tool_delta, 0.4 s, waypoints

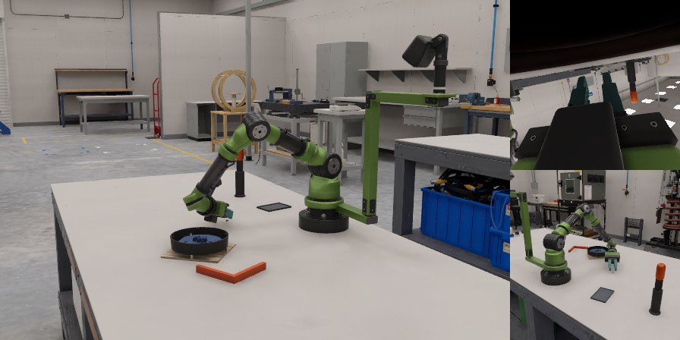R -104 483 1857, 41 41 82, -89 0 45, 24. Camera 513, 0 17 98, 100 0 0

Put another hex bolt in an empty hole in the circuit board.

R504501503501500500488
